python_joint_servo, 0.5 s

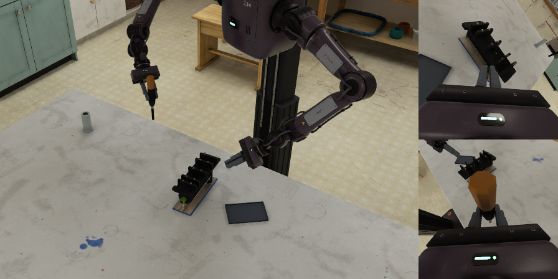R joints 45 81 -80 109 -29 23 39, 407 -219 238, 20 73 -65, 97 -26 0, 28. L joints -1 71 -72 109 26 0 -107, 350 208 133, 68 -49 -55, -30 -86 40, 6. Torso joints 888. Base. Camera 1302 1258 1332, -50 -62 -61, -78 62 1
right.servo_j([0.794, 1.413, -1.401, 1.899, -0.499, 0.401, 0.689])
right.gripper.move(0.028)
left.servo_j([-0.017, 1.245, -1.253, 1.907, 0.458, -0.002, -1.867])
left.gripper.move(0.006)
torso.move(0.888)
base.move(0.000, 0.000, 0.000)

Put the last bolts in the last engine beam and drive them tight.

right.servo_j([0.794, 1.413, -1.400, 1.898, -0.498, 0.403, 0.691])
right.gripper.move(0.000)
left.servo_j([-0.065, 0.947, -1.329, 1.707, 0.831, 0.345, -2.456])
left.gripper.move(0.003)
